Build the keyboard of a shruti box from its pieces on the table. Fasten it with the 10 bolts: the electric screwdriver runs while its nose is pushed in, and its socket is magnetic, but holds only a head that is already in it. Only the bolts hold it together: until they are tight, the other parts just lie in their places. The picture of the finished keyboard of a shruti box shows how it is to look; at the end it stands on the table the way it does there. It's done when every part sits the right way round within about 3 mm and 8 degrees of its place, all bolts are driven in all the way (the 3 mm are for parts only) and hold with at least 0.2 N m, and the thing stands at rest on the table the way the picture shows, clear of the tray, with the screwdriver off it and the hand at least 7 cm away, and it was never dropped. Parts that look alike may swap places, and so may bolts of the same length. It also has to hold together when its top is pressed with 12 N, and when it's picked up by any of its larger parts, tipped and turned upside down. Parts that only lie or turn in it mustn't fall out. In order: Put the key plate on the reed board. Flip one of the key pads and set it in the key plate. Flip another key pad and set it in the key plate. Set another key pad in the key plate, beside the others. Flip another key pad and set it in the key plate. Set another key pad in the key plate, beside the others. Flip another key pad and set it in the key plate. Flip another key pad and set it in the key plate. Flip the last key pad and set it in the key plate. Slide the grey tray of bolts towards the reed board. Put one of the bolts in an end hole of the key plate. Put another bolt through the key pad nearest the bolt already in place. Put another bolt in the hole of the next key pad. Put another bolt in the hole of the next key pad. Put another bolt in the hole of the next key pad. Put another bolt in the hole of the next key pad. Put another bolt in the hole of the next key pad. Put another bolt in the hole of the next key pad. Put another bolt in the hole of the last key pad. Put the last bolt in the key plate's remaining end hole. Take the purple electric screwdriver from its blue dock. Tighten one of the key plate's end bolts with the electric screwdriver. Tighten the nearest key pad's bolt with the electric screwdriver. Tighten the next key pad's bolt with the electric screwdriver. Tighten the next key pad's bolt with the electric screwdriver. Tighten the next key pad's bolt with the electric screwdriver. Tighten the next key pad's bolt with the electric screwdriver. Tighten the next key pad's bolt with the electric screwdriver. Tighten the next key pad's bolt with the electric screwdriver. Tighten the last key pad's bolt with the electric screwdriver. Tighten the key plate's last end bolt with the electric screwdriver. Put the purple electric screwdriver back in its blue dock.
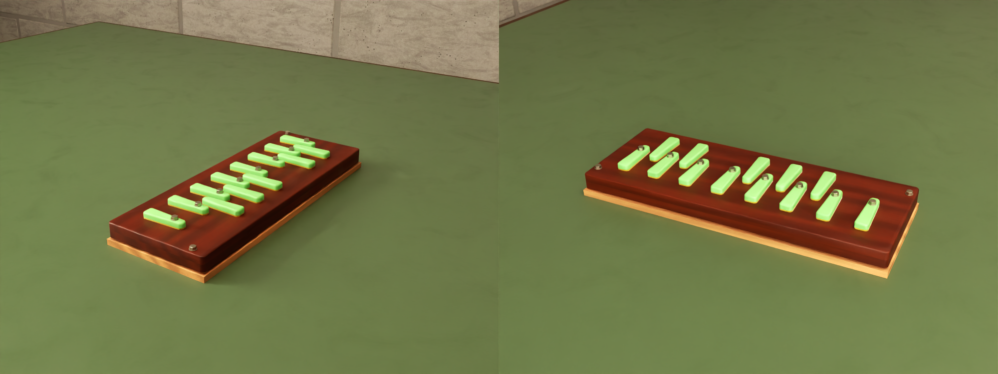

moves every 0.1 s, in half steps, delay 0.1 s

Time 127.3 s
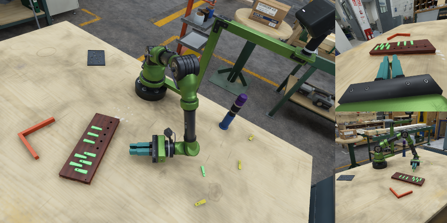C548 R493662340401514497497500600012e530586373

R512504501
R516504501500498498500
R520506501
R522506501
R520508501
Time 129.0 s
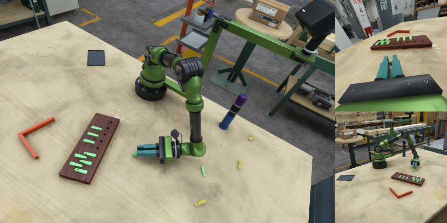C548 R500664341402518496496500600012e533587374

R504514500502502448500
R504516500501500438500
R502518502503500436500
R502520502503500436500
R504520500503500434500e394466537
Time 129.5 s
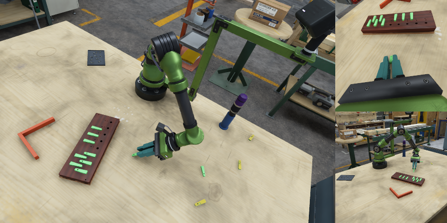C548 R502668341424565497496500600012e512573378

R504518502503500434500
R504518502503500436500
R504520500503500436500
R502520500501500438500
R502516500501502444500e401526535
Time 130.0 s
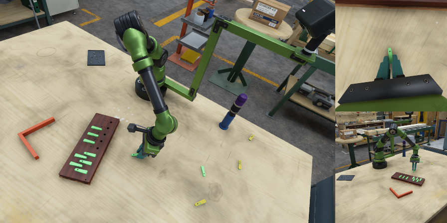C548 R503673341475597500496499600012e485567389

R502510498500500460500
R500504498499500478514
R500502500500500492505
hold
hold
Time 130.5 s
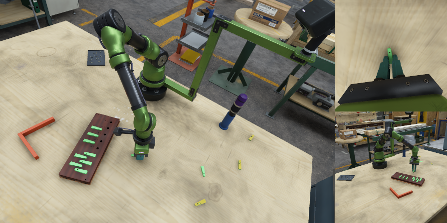C548 R503674341500600499496501600020e469571395

R500502500500500500496
R500502498500500500500
hold
hold
hold
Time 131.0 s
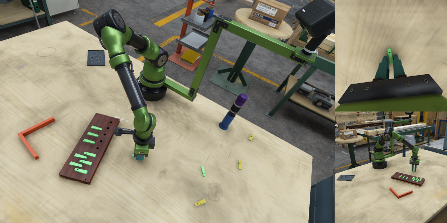C548 R503674341500600500496500600022e469571394

R502502500500500500496
R504504500
hold
hold
hold
R504502500500500500496
